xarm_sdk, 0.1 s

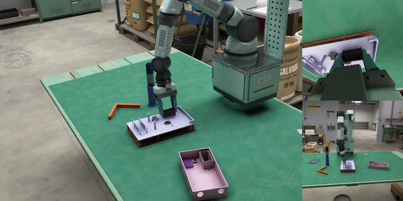R 405 -41 67, 2 20 -98, -100 9 0, 57. Camera 1069 1182 854, -38 -80 -46, -88 46 -8
arm.set_servo_cartesian([405.4, -41.2, 66.9, -179.9, 11.9, -94.9])
arm.set_gripper_position(514)

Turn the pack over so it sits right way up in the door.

arm.set_servo_cartesian([405.5, -40.9, 66.4, -179.8, 11.9, -94.7])
arm.set_gripper_position(424)
